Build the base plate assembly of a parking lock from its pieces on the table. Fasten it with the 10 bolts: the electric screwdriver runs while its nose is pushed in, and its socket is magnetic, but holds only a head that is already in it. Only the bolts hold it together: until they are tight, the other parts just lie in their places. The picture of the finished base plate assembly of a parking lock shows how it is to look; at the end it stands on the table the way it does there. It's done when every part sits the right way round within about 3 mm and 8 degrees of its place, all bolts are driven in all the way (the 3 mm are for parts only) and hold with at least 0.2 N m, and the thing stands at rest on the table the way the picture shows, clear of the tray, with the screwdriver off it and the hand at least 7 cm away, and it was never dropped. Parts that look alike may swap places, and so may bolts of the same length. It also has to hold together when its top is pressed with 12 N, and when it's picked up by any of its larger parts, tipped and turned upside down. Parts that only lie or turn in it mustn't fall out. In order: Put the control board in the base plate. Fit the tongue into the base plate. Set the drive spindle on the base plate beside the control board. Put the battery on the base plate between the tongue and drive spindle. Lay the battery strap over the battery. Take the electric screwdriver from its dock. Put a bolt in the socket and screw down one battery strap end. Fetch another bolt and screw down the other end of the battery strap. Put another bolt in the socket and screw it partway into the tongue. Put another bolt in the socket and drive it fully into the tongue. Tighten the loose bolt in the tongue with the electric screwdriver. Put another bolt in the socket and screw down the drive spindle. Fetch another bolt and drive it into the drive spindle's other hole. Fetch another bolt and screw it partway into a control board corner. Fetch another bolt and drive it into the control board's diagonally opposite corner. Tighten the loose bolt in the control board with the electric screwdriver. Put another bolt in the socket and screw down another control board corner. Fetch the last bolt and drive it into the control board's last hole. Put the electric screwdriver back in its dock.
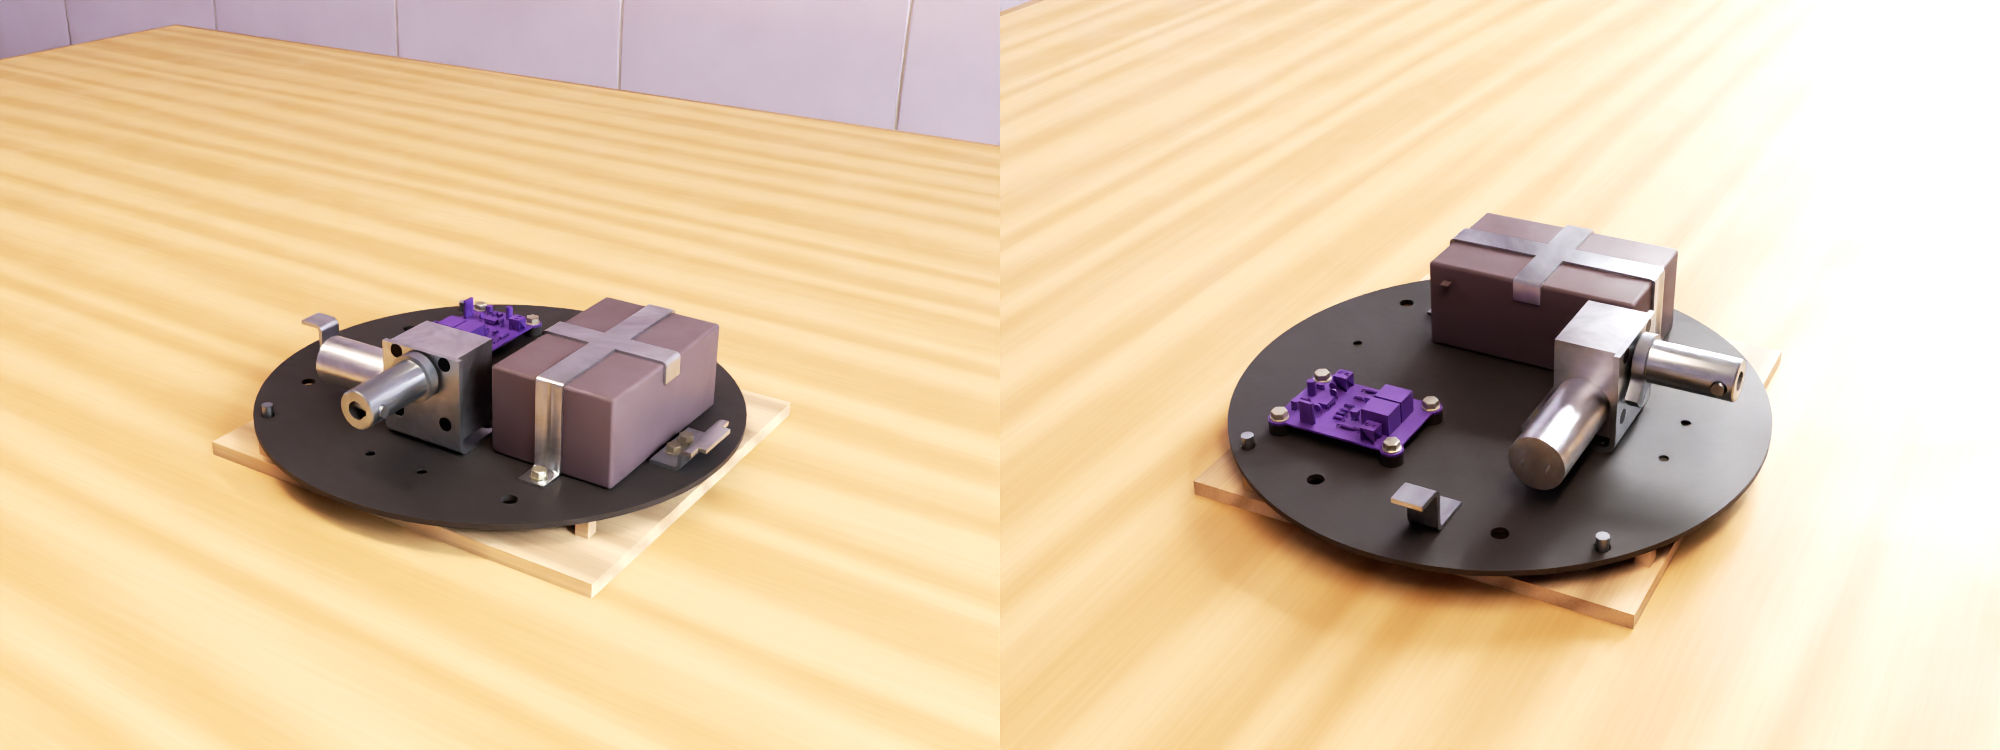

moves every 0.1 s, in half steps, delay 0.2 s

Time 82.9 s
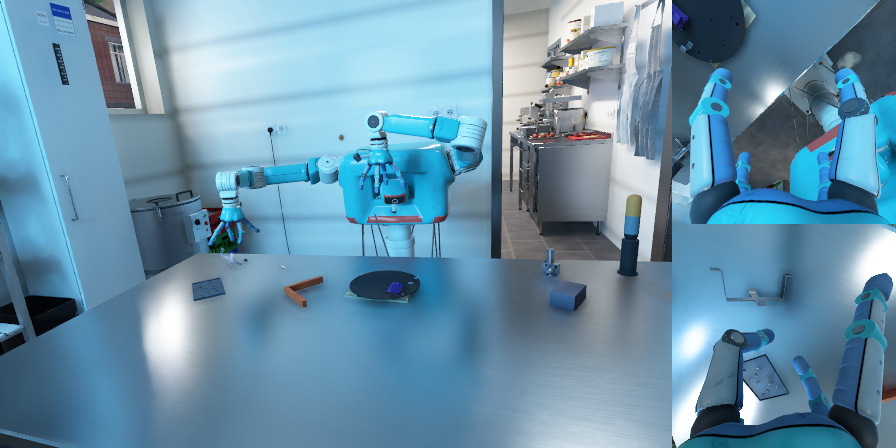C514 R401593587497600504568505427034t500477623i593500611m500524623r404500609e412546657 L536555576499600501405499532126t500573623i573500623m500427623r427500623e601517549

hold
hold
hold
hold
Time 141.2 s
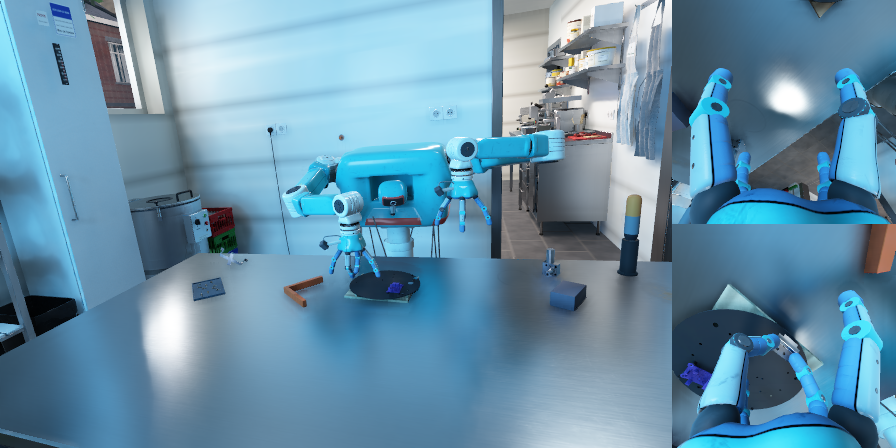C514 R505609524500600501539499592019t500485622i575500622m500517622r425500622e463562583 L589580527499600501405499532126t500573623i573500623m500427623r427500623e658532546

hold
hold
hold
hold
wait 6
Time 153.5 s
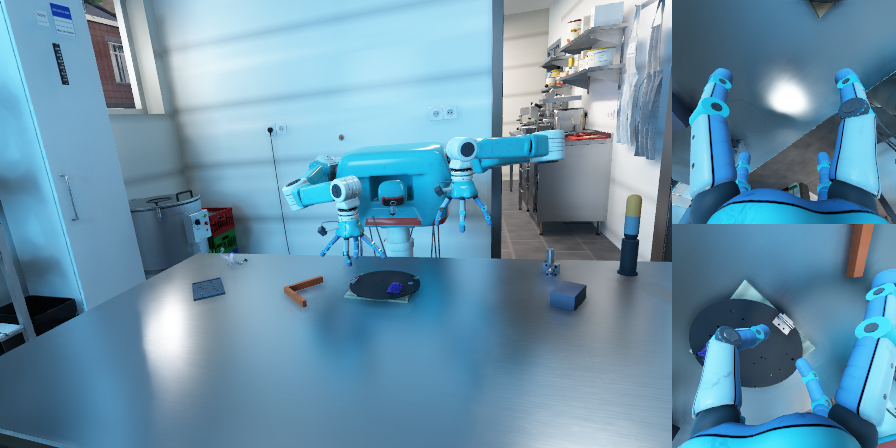C514 R505599523501600503535497594046t500470623i596500608m500529623r404500609e464556582 L589580527499600501405499532126t500573623i573500623m500427623r427500623e658532546

hold
hold
hold
hold
R500496503
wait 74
L504498501t500498500i498500500m500502500r502500500
L517500497500498500500t500493503i489500504m500511504r511500504
L534504495500496500500t500484504i475500505m500525505r525500505
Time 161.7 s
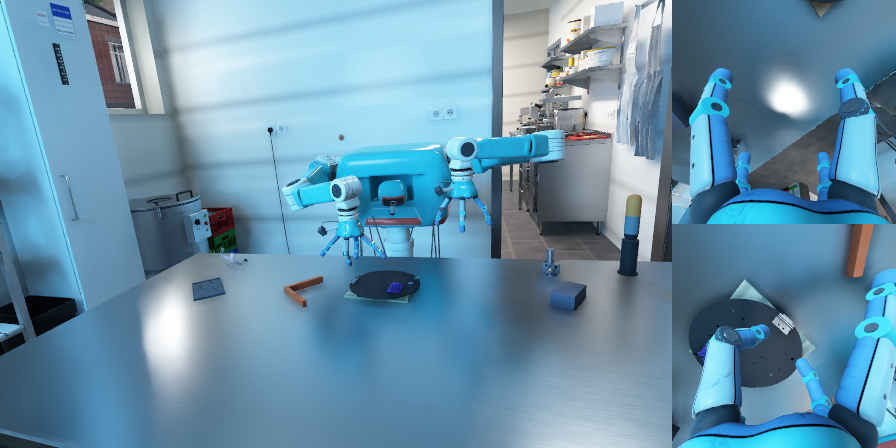C514 R505599523501600503535497594046t500470623i596500608m500529623r404500609e464556582 L589580527499600501405499532126t500572623i572500623m500428623r428500623e658532546

L555512491500494500500t500471504i456500503m500544503r544500503
L572516488500492500500t500471502i457500499m500543499r543500499
L582518487500490500500t500471497i457500490m500543490r543500490
L586518485500488500500t500514496i514500495m500486495r486500495
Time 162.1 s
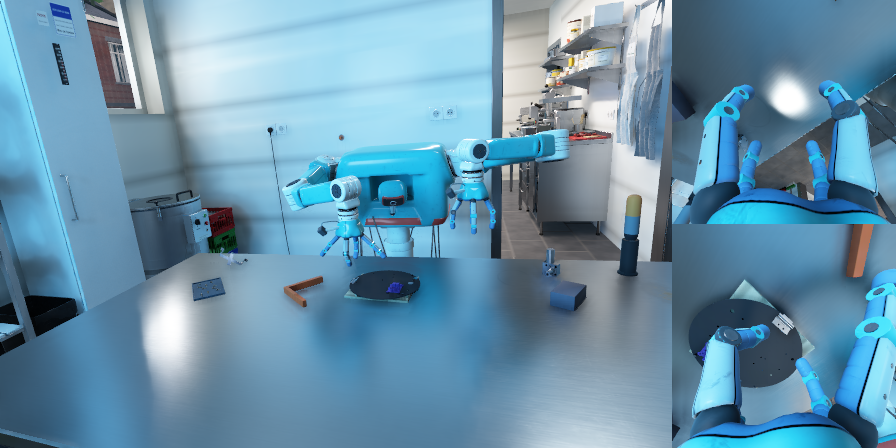C514 R505599523501600503535497594046t500470623i596500608m500529623r404500609e464556582 L600583524499600501404499527067t500546628i535500628m500465628r465500628e667532552

L588518484499488501500t500511496
L589518483497488500500t500505497i522500500m500478500r478500500
L589522485499488499500
L591524487500490500500t500500499i495500499m500505499r505500499
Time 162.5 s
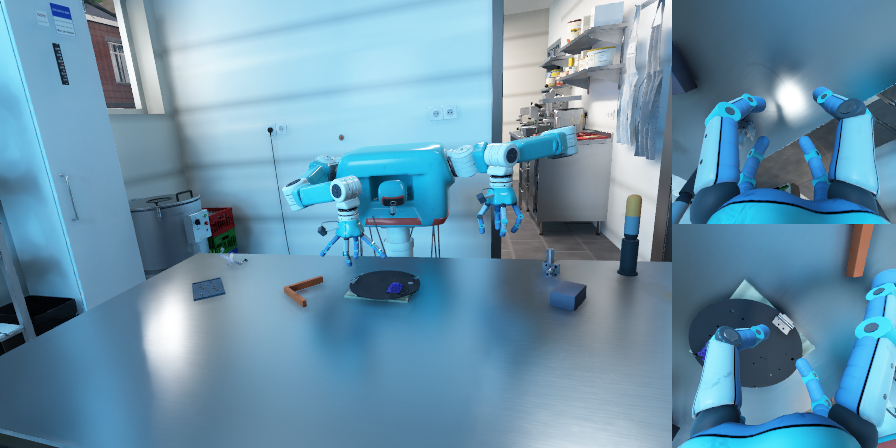C514 R505599523501600503535497594046t500470623i596500608m500529623r404500609e464556582 L619587521499600500402499519077t500548624i542500624m500458624r458500624e678530563

L592522485500490500500t500496500i495500500m500505500r505500500
L588520484500488500500t500490500i491500500m500509500r509500500
L577518487500490500500t500488500i490500500m500510500r510500500
L561518488500492500500t500488500i495500500m500505500r505500500
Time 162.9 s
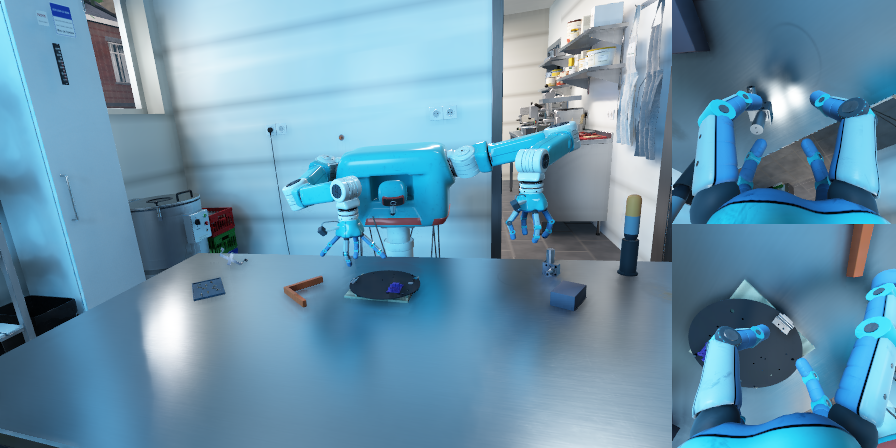C514 R505599523501600503535497594046t500470623i596500608m500529623r404500609e464556582 L639593517499600500401499510065t500541624i537500623m500463623r463500623e685528573

L535520493t500494500i495500500m500505500r505500500
L516520499t500498500
L504510501t500493498i487500497m500513497r513500497
Lt500486494i479500492m500521492r521500492
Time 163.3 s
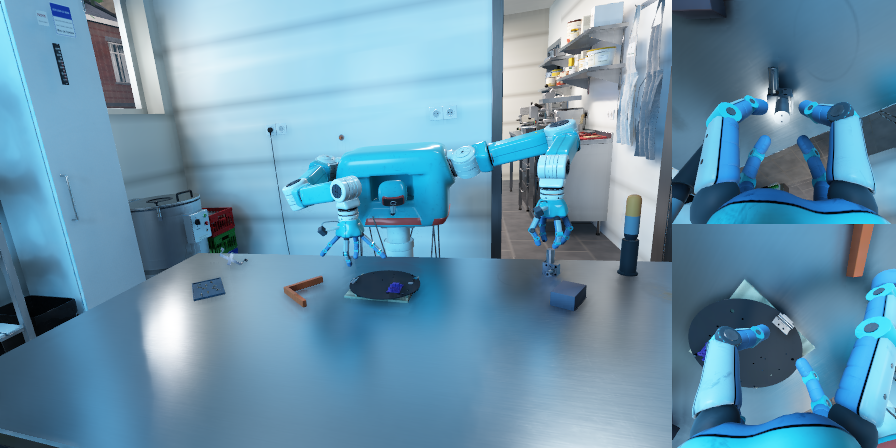C514 R505599523501600503535497594046t500470623i596500608m500529623r404500609e464556582 L648598515499600500400499507047t500530623i530500623m500470623r470500623e686528575

Lt500499500i501500500m500499500r499500500
hold
Lt500508503
hold
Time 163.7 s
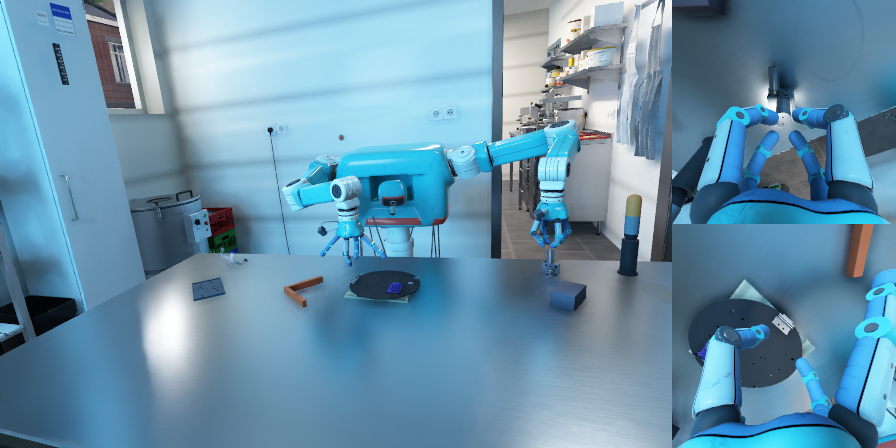C514 R505599523501600503535497594046t500470623i596500608m500529623r404500609e464556582 L648599515499600500400499507039t500527623i525500622m500475622r475500622e686528575

Li502500501m500498501r498500501
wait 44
L500498500
L503506500
L507516499500502497500
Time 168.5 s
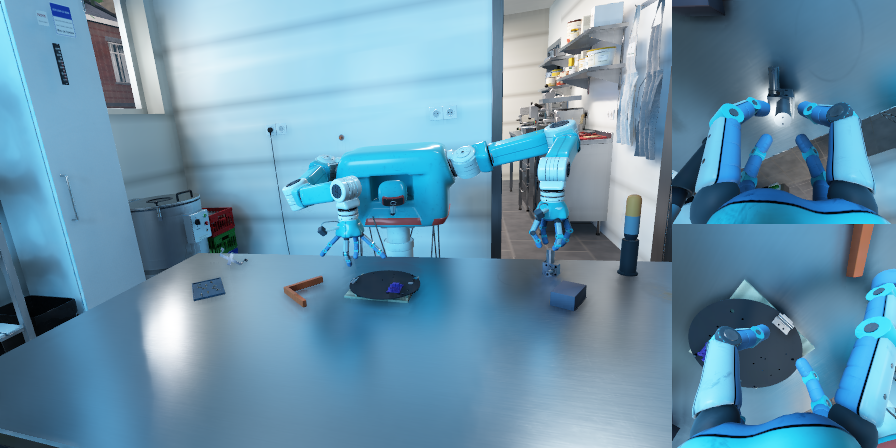C514 R505599523501600503535497594046t500470623i596500608m500529623r404500609e464556582 L648599515499600500400499507045t500529623i529500623m500471623r471500623e686528575

L507518499
L503516500500500500500
L499510501
hold
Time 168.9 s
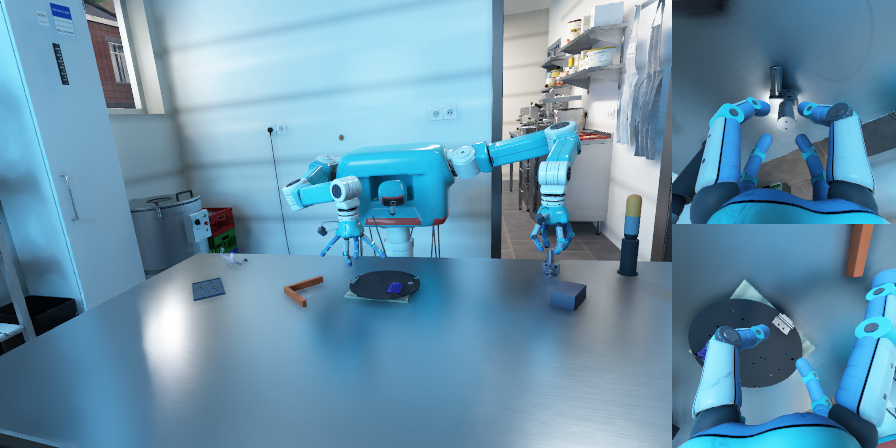C514 R505599523501600503535497594046t500470623i596500608m500529623r404500609e464556582 L649602515500600500400500507045t500529623i529500623m500471623r471500623e686530574

hold
L501496501t500498500i497500500m500503500r503500500
Lt500495500i495500500m500505500r505500500
Li495500500m500505500r505500500
Lt500495500i495500500m500505500r505500500
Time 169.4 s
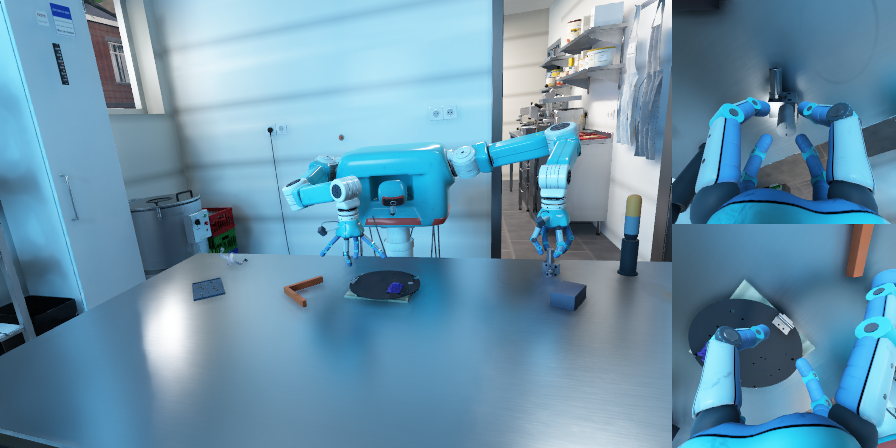C514 R505599523501600503535497594046t500470623i596500608m500529623r404500609e464556582 L649604515500600500400500507041t500527623i527500623m500473623r473500623e686530574

Lt500495500i495500500m500505500r505500500
Lt500495500i495500500m500505500r505500500
Lt500495500i495500500m500505500r505500500
Lt500495500i495500500m500505500r505500500
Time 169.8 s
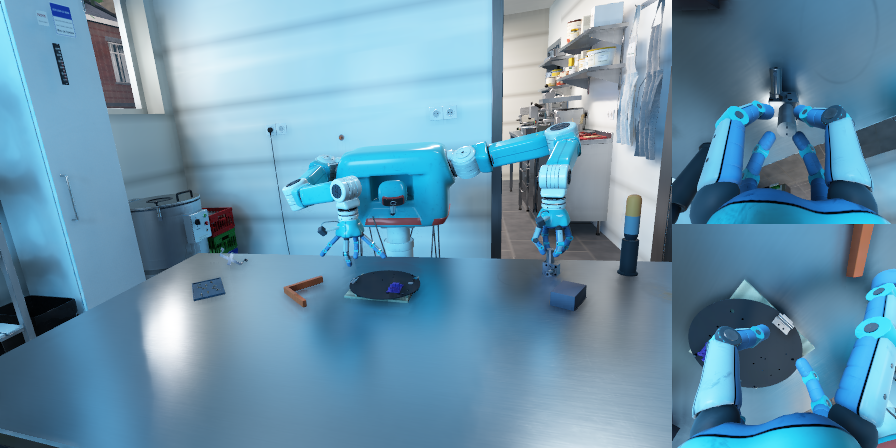C514 R505599523501600503535497594046t500470623i596500608m500529623r404500609e464556582 L649604515500600500400500507029t500521623i521500623m500479623r479500623e686530574

Lt500495500i495500500m500505500r505500500
Lt500500499i494500500m500506500r506500500
Lt500501500i494500500m500506500r501500500
Li494500500m500506500r500500499
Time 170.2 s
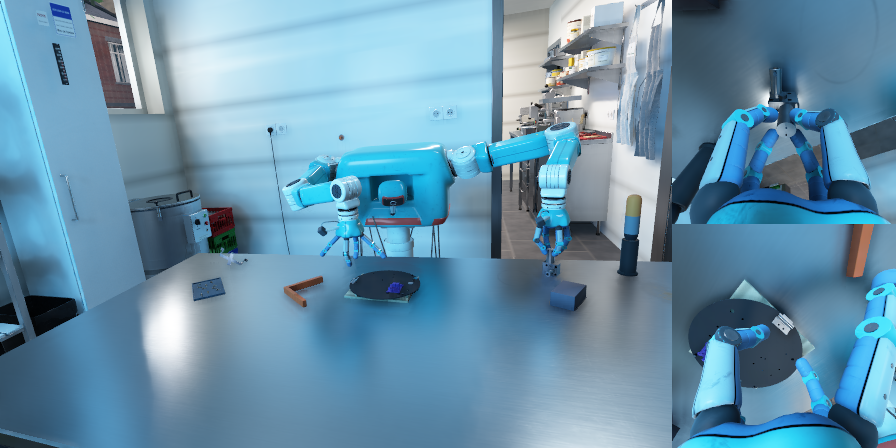C514 R505599523501600503535497594046t500470623i596500608m500529623r404500609e464556582 L649604515500600500400500507019t500517623i516500624m500484624r483500624e686530574

Lt500497499i495500498m500505498r508500497
Lt500482491i477500485m500522485r527500484
Lt500472481i464500468m500535469r540500468
Lt500468475i460500458m500539460r543500458
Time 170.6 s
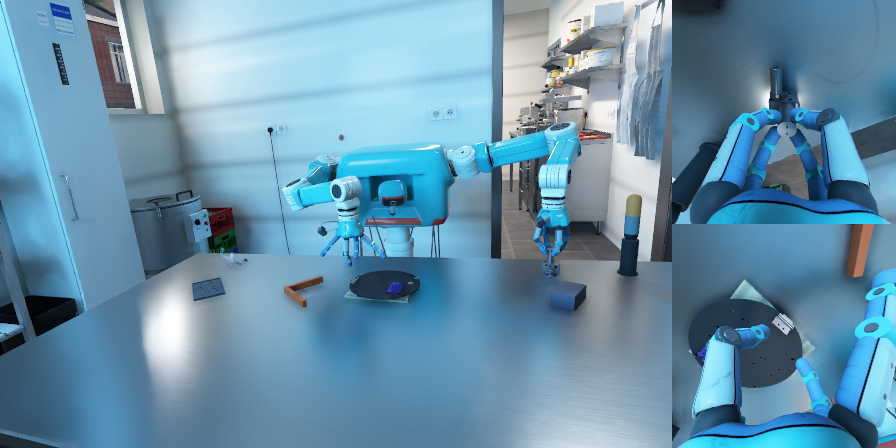C514 R505599523501600503535497594046t500470623i596500608m500529623r404500609e464556582 L649604515500600500400500507016t500517623i513500624m500488623r484500624e686530574

Li461500460m500538462
L501492501m500537463r542500459
L500490500i462500462
L500484500
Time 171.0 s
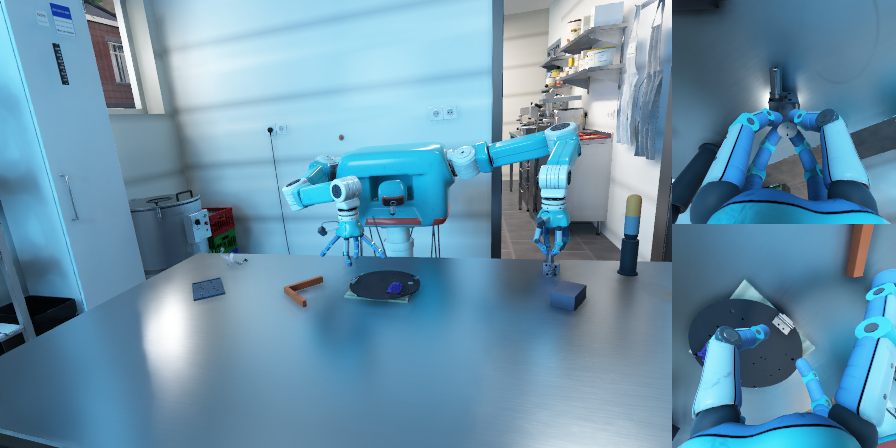C514 R505599523501600503535497594046t500470623i596500608m500529623r404500609e464556582 L649604515500600501400500507013t500516622i511500622m500490622r485500623e686530574

L499478501i462501462r542501460
L500468503i462501462r542501460
L500466500i462501462r542501460
L500474500i462501462m499537464r542501460
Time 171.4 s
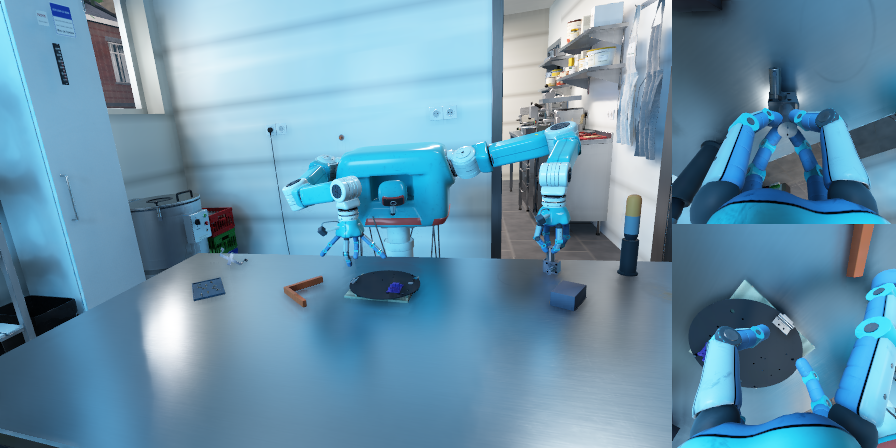C514 R505599523501600503535497594046t500470623i596500608m500529623r404500609e464556582 L649601515500600501400500507013t500516623i511500622m500490622r485500623e686529575

L501486501i462501462r542501460
Li462501462m499537464r542501460
L500492503i462501461m499537464r542501459
Li462501461m499537464r542501459
Li462501461m499537464r542501459
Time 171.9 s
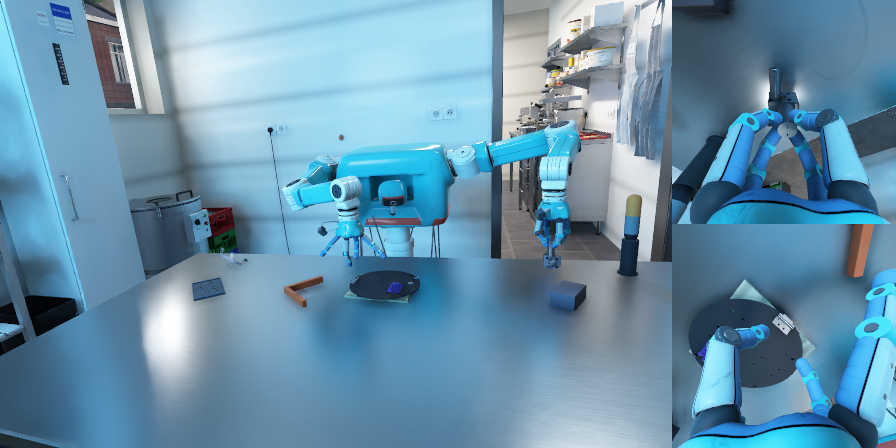C514 R505599523501600503535497594046t500470623i596500608m500529623r404500609e464556582 L649598515500600501400500507013t500516623i511500622m500490622r485500623e686528575

Li462502462m499537464r542501460
Li462502462m499537464r542502460
Lt500469475i462502462m499537465r542502460
Li462502462m499537465r542502460
Li462502462m499537465r542502460
Li462502462m499537465r542502460
Li462502462m499537465r542502460
Li462502462m499537465r542502460
Li462502462m499536465r542502460
Li462502462m499536465r542502460
Li462502462m499536465r542502459
Li462502462m499536465r542502459
Li462502462m499536466r542502460
Li462503462m499536466r542502459
Li462503462m499536466r542502459
Li462503462m499536466r542502459
Li462503462m499536466r542503459
Li462503462m499536466r542503459
Lt500469474i462503462m498536466r542503459
Li462503463m498536467r542503459
Li462503463m498536467r542503459
Li462503463m498536467r542503459
Li462503463m498536467r542503459
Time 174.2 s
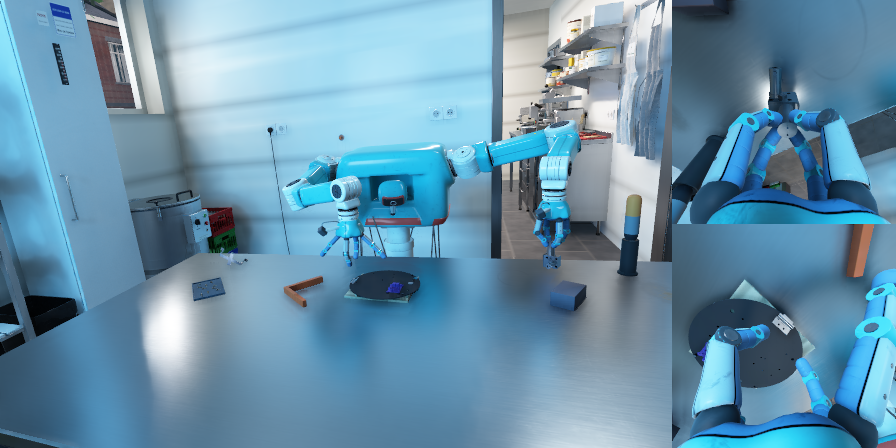C514 R505599523501600503535497594046t500470623i596500608m500529623r404500609e464556582 L649598515500600500400500507013t500516622i511500622m500489622r485500623e686528575

Li462503463m498536467r543503459
Li462503463m498536467r543503459
Li462503463m498535468r543503459
Li462503463m498535468r543503459
Li462503463m498535468r543503459
Li462503463m498535468r543503459
Li462503463m498535468r543503458
Li462503463m498535468r543503458
Li462503463m498535468r543503458
Li462503463m498535468r543503458
Li462504463m498535469r543503458
Li462504463m498535469r543503458
Li462504463m498535469r543503458
Li462504463m498535469r543503458
Rt500496501i498500502m500504501r502500502 Li462504463m498535469r543503458
Rt500485503i492500506m500516503r508500506 Li462504463m498535469r543503458
Rt500470503i484500512m500531503r516500512 Li462504463m498535469r543503458
Rt500465499i480500512m500537499r520500512 Li462504463m498534469r543503458
Ri483500509m500530496r517500509 Li462504463m498534469r543504458
Rt500484496i489500505m500517496 Li462504463m498534469r543504458
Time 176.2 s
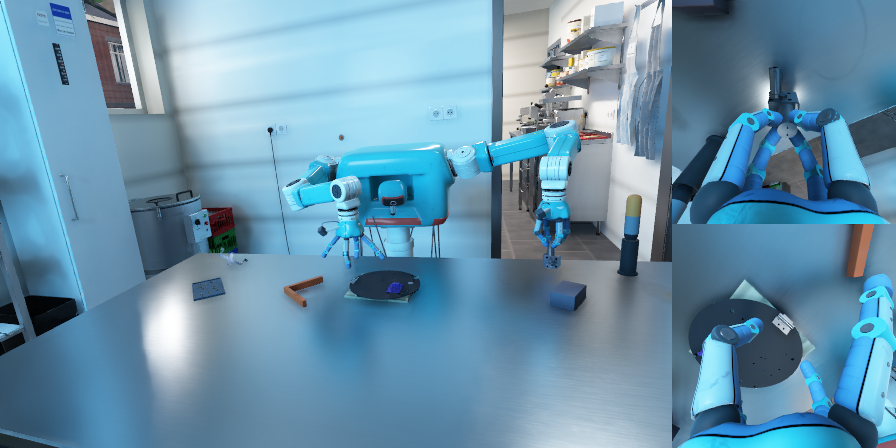C514 R505599523501600503535497594087t500449627i587500616m500550627r413500616e464556582 L649598515500600500400500507013t500516622i511500622m500489622r485500623e686528575

Li462504463m498534470r543504458
Li462504463m498534470r543504458
Li462504463m498534470r543504458
Li463504463m498534470r543504458
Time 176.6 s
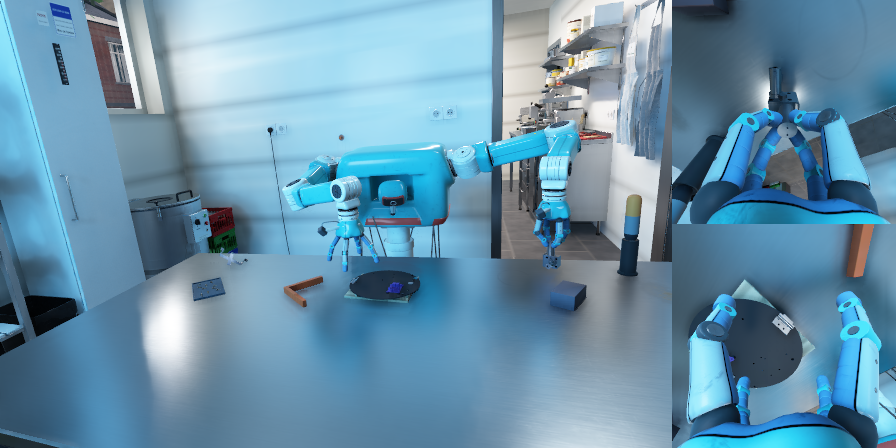C514 R505599523501600503535497594126t500428623i573500623m500572623r427500623e464556582 L649598515500600500400500507013t500516622i511500622m500489622r485500623e686528575

Li463504463m498534470r543504458
Li463504463m498534470r543504458
Li463504463m498534470r543504458
Lt499468474i463504464m497534471r543504458
Lt499468474i463504464m497534471r543504458
Lt499468474i463504464m497534471r543504458
Li463504464m497534471r542504458
Li463505464m497534471r542504458
Lt499469474i463505464m497534471r543504458
Lt499469474i463505464m497534471r543504458
Lt499468474i463505464m497534471r543504458
Lt499469474i463505464m497533471r542504458
Lt499469474i463505464m497533471r542504458
Lt499469474i463505464m497533472r542504458
Lt499469474i463505464m497533472r543504458
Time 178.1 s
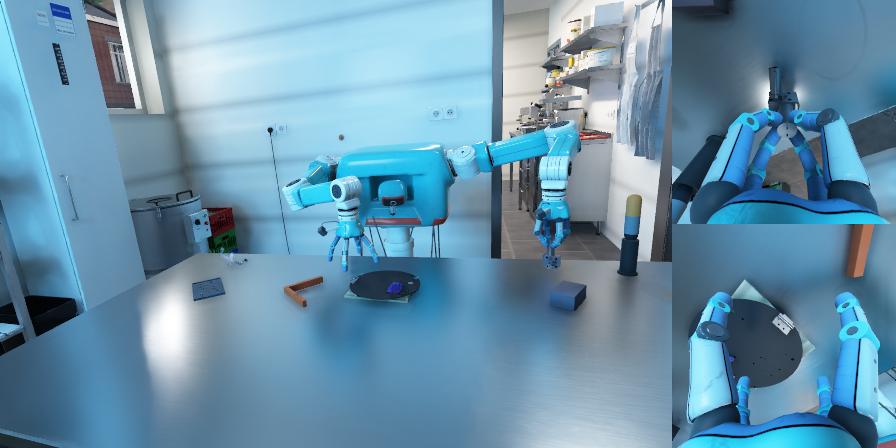C514 R505599523501600503535497594126t500427623i573500623m500572623r427500623e464556582 L649598515500600500400500507013t500516622i511500622m500489622r485500623e686528575

Lt499469474i463505464m497533472r543504458
Lt499469474i463505464m497533472r542504458
Lt499469474i463505464m497533472r542504458
Lt499469474i463505464m497533472r542504458
Lt499469474i463505464m497533472r542504458
Lt499469474i463505464m497533472r542505458
Lt499469474i463505464m497533472r542505458
Lt499469474i463505464m497533472r542505458
Lt499469474i463505464m497533472r542505458
Lt499469474i463505464m497533472r542505458
Lt499469474i463505464m497533472r542505458
Lt499469474i463505464m497533473r542505458
Lt499469474i463505464m497533473r542505458
Lt499469474i463505464m497533473r542505458
Lt499469475i463505465m497533473r542505459
Lt499469475i463505465m497533473r542505459
Lt499469475i463506465m497533473r543505459
Lt499469475i463506465m497533473r543505458
Lt499469475i463506465m496533473r543505458
L501490501t499469474i463506464m496533473r542505458
L501476501t499469474i463506464m496533473r542505458
L500458500t499469475i463506465m496533474r542505459
L499438501t499469475i463506465m496532474r542505459
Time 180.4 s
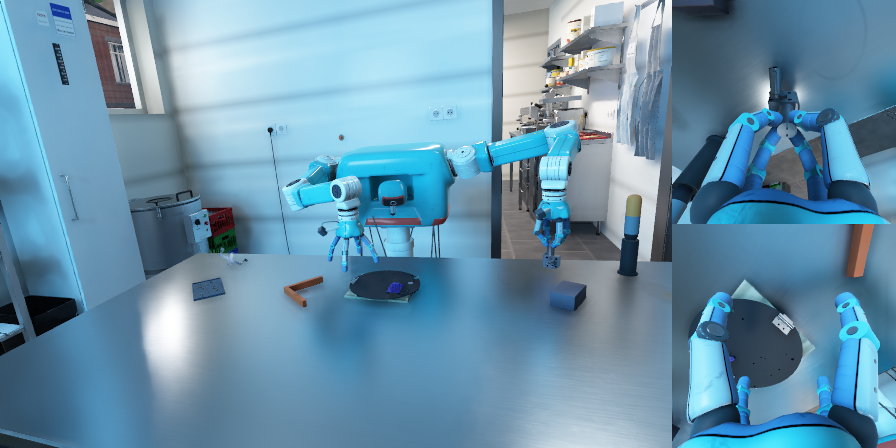C514 R505599523501600503535497594126t500427623i573500623m500572623r427500623e464556582 L649596515500600501400500507013t500516622i511500622m500489622r485500623e686528575

L493424504499504501500t499469474i463506465m496533473r542505458
L479424510497510506500t499469474i463506465m496533473r543505458
L459436515494520508500t499469474i463506465m496533473r542505458
L433460518493532513500t499469474i463506465m496532473r542505458
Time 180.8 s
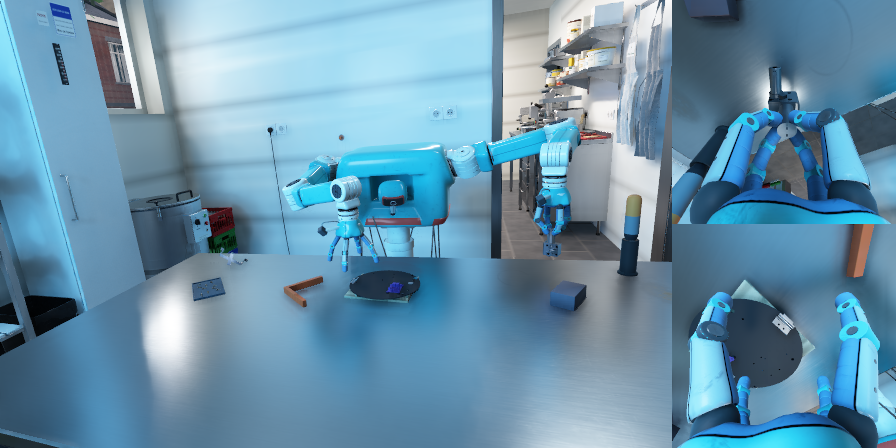C514 R505599523501600503535497594126t500427623i573500623m500572623r427500623e464556582 L648585515499600500400499509014t500516622i511500622m500489622r485500623e686525577

L416482520491540517500t499469474i463506465m496532473r542505458
L409490522490544518500t499469474i463506465m496532473r543505458
L411488523490544518500t499469474i463506465m496532473r542505458
L412488522488544520500t499469474i463506465m496532473r542505458e490502482
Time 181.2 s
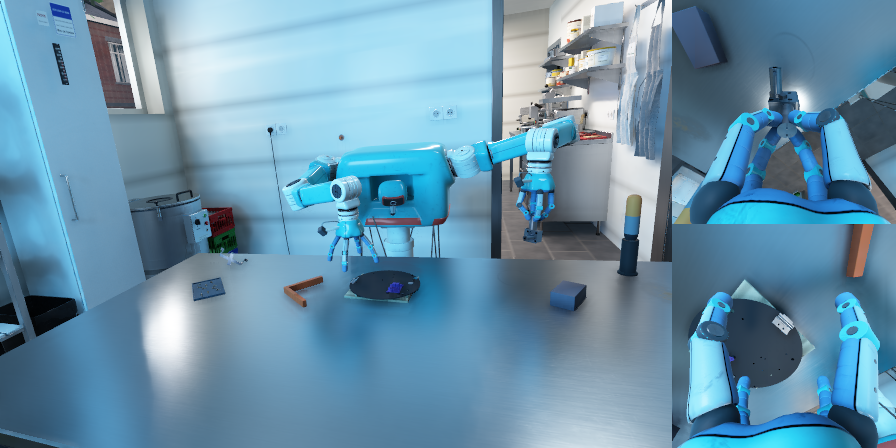C514 R505599523501600503535497594126t500427623i573500623m500572623r427500623e464556582 L632578518488599496407490534014t500516622i511500622m500489622r485500623e685525576

L412490519488544520500t499469474i463506465m496532473r542505458
L409490519490544518500t499469474i463506465m496532473r542505458
L409490519490542518500t499469474i463506465m496532473r542505458e479514464
L411488520490542521500t499469475i463506466m496532474r542505459
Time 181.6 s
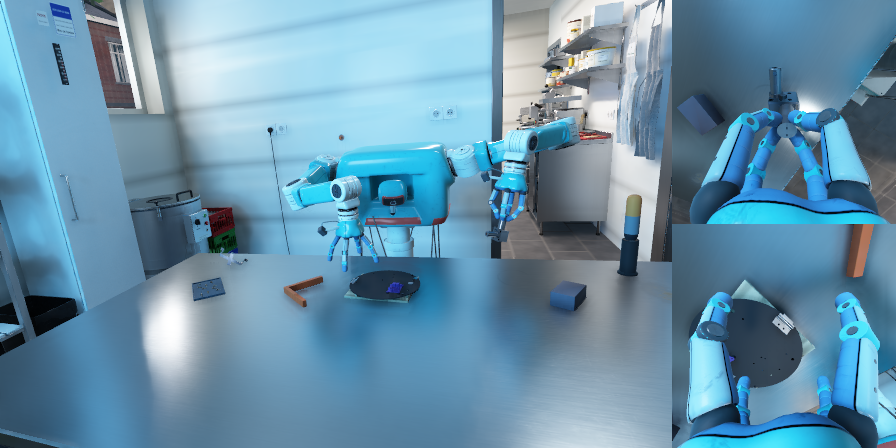C514 R505599523501600503535497594126t500427623i573500623m500572623r427500623e464556582 L609577523471596495429482568013t500516622i511500622m500489622r485500623e682527570

R500490503 L412488522490544521500t499469475i463506466m496532474r542505459
R499478504499498499500 L411488523490544518500t499469475i464506466m496532474r542505459
R493466510496492496500t500503501i497500501m500498501r503500501 L409490525490544518500t499469475i464506466m496532474r542505459
R486456520489476489500t500505502i493500503m500494503r507500503 L408488523488544520500t499469475i464506466m496532474r542505459e458522454
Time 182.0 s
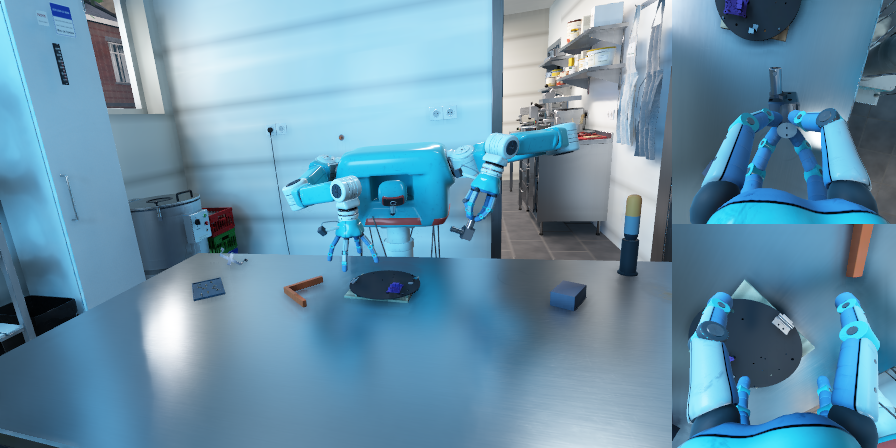C514 R505598523501600503535497594126t500427623i573500623m500572623r427500623e464555582 L591576526458591499453480586014t500516622i511500622m500489622r485500623e676531561

R481450532483462480500i493500502m500494502 L409488522488542520500t499469475i464506466m496532474r542505459
R476452541482456476500t500503501r505500502 L409490522490542518500t499469474i464506465m496532474r542505458
R476450544479452473500 L408488520491544520500t499469475i464506466m496532474r542506459
R475454546479450473500m500499500 L409490522490544521500t499469475i464506466m496532474r542506459
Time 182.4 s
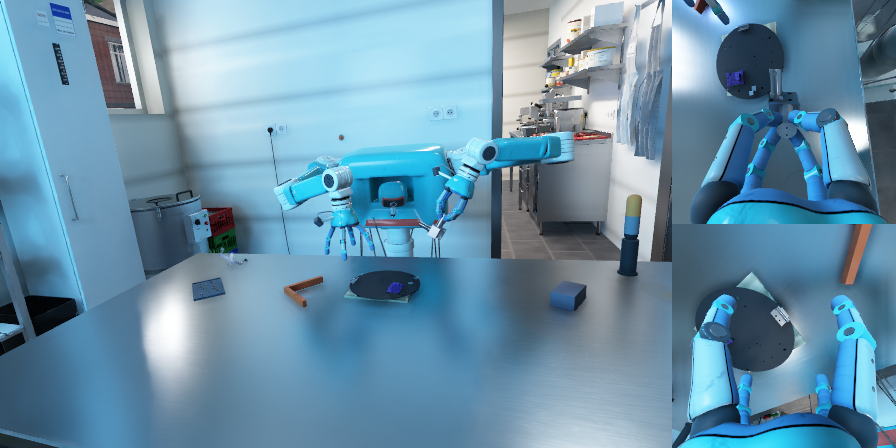C514 R502589528512599495514504599123t500431625i567500625m500567625r432500625e450556588 L570574531447585508487483598013t500516622i511500622m500489622r485500623e666537550

R473454546479450473500t500501500r501500500 L409490522488542520500t499469475i464507466m496532474r542506459
R473454546479450473500r501500500 L411490520488542520500t499469475i464507466m496532474r542506459e424526462
R474454545479452473500t500501500i499500500m500499500r502500500 L409488522490544518500t499469475i464507466m496532474r542506459
R476454544479452473500t500501500 L409488522490544518500t499469475i464507466m496532474r542506459
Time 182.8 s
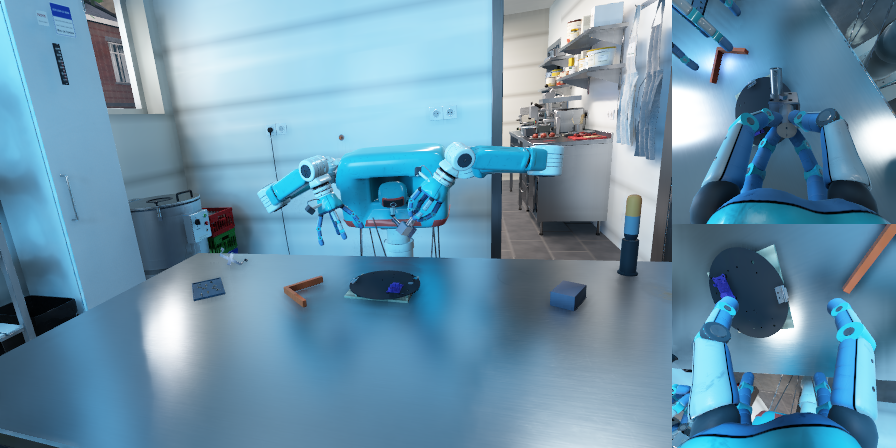C514 R496578539538592488475523594119t500433625i565500625m500566626r435500626e436560599 L547573536440577522526493596013t500516622i511500622m500489622r485500623e650544540

R476456544479450473500i499500500m500499500 L408490520491542520500t499469475i464507466m496532474r542506459
R477456542478450471500t500501500i499500500m500499500r501500500 L409490519490542521500t499469475i464507466m496532474r542506459
R480458539479450473500i499500500m500499500e488526523 L412490519488542520500t499469475i464507466m496532474r542506459
R484462541478452474500t500501500i499500500 L422492518491538517500t499469475i464507466m495532474r542506459
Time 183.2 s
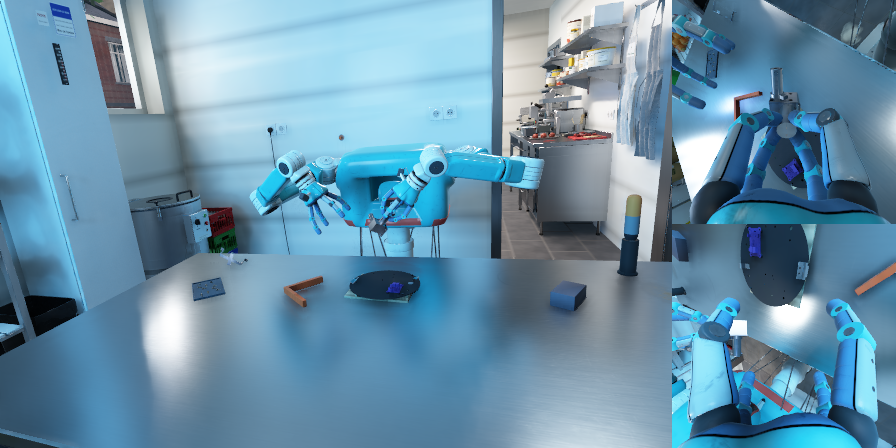C514 R491569547558581491453542577117t500434625i564500625m500565626r436500626e428564607 L529572540439571535553503585013t500516622i511500622m500489622r485500623e629550535

R497472537480458477500m500499499r501500499 L436494515494530514500t499469475i464507466m495532475r542506460
R514496526487470484500t500501499i499500499 L456494512494522511500t499469475i464507466m495532475r542506459
R528518514494484491500t500501499m500499499r501500499 L473492510496514507500t499469475i464507466m495532475r542506459
R530524507t500502500i498500500m500498500r502500500 Lt499469475i464507466m495532474r542506459
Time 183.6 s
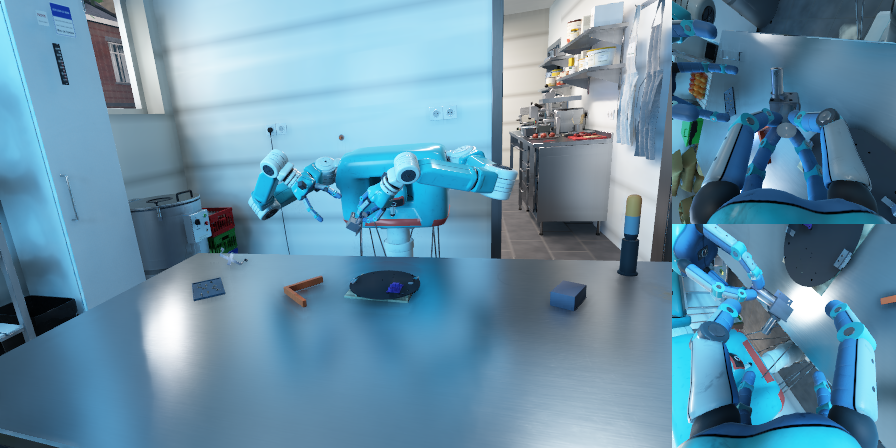C514 R489562556573568501441562551114t500435625i563500625m500563625r438500625e428569610 L513571544442567546572515567013t500516622i511500622m500489622r485500623e612553534

R523518503t500503500i498500500m500498500r502500500 L499494501t499469475i464507466m495532474r542506459
Ri497500500m500497500r503500500 Lt499469475i464507466m495532474r542506459
L501494501501500501500t499469475i464507466m495532474r542506459
Rt500502500i498500500m500498500 Lt499469475i464507466m495531474r542506459
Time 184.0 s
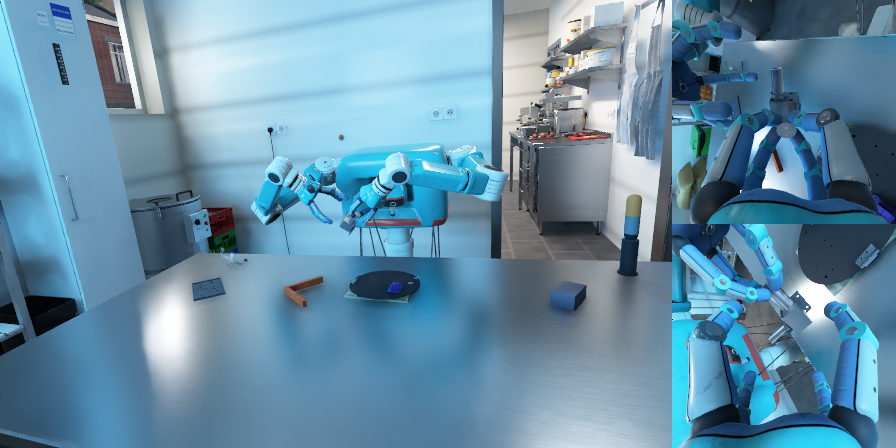C514 R495567557575567504440564548110t500438624i561500625m500561625r440500625e430572609 L510571544443567548575518564013t500516622i511500622m500489622r485500623e610553535

Ri498500500m500498500r502500500 Lt499469475i464507466m495531475r542506459
Rt500502500 Lt499469475i464507466m495531475r542506459
Ri498500500m500498500r502500500 Lt499469475i464507466m495531475r542506459
Rt500502499i498500499m500498499r502500499 Lt499469475i464507466m495531475r542506459
Ri498500499m500498499r502500499 Lt499469475i464507466m495531475r542506459
Rt500502499i498500499m500498499r502500499 Lt499469475i464507466m495531475r542506459
Rt500499500i503500499m500503499r497500499 Lt499469475i464507466m495531475r542506459
Rt500498500m500503499 Lt499469475i464507466m495531475r542506459
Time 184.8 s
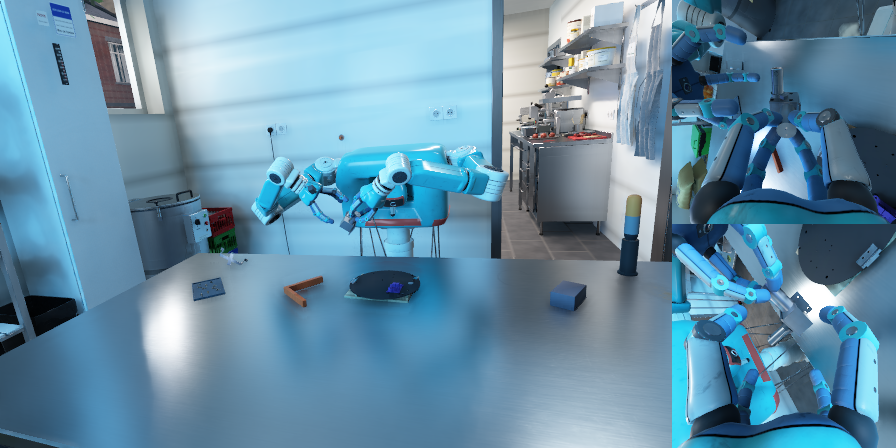C514 R495567557574567504440564548101t500442623i556500624m500557624r444500624e430572609 L510570544443567548575518564013t500516622i511500622m500489622r485500623e610553535

Lt499469475i464507466m495531475r542506459
Lt499469475i464507466m495531475r542506459
Lt499469475i464507466m495531475r542506459
Lt499469475i464507466m495531475r542506459
Lt499469475i464507466m495531475r542506459
Lt499469475i464508466m495531475r542506459
Lt499469475i464508466m495531475r542506459
Lt499469475i464508466m495531475r542506459
Lt499469475i464508466m495531475r542507459
Lt499469475i464508466m495531475r542507459
Lt499469475i464508467m495531475r542507459
Lt499469475i464508467m495531475r542507459
Lt499469475i464508467m495531475r542507459
Lt499469475i464508467m495531475r542507459
Lt499469475i464508467m495531475r542507459
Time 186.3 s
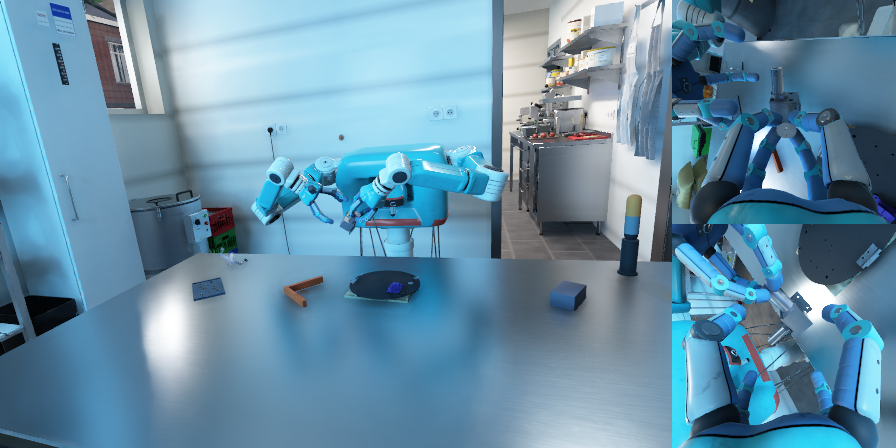C514 R495567557574567504440564548104t500441623i558500623m500558623r442500623e430572609 L510570544443567548575518564013t500516622i511500622m500489622r485500623e610553535

Lt499469475i464508467m495531475r542507459
Lt499469475i464508467m494531475r542507459
Lt499469475i464508467m494531475r542507459
Lt499469475i464508467m494531475r542507459
Lt499469475i464508467m494531475r542507459
Lt499469475i464508467m494531475r542507459
R506502503499500499500 Lt499469475i465508467m494531475r542507459
R514510506499502493500 Lt499469475i465508467m494531475r542507459
R523518509500504489500 Lt499469475i465508467m494531475r542507459
R525520509500502489500 Lt499469475i465508467m494531475r542507459
R524518507499502493500 Lt499469475i465508467m494531475r542507459
R524514504 Lt499469475i465508467m494531475r542507459
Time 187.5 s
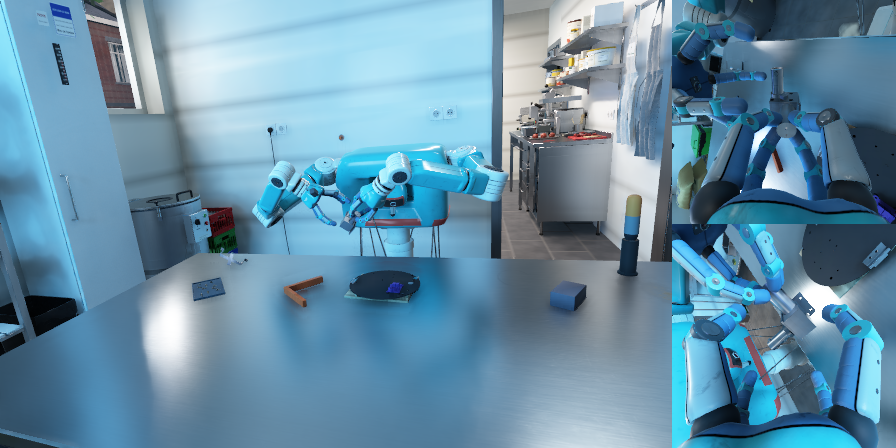C514 R498570558578562502445568549104t500441623i558500623m500559623r442500623e431578612 L510570544443567548575518564013t500516622i511500622m500489622r485500623e610553535

R518510504 Lt499469475i465508467m494530475r542507459
R510504502 Lt499469475i465508467m494530475r542507459
Lt499469475i465508467m494530475r542507459
Lt499469475i465508467m494530476r542507459
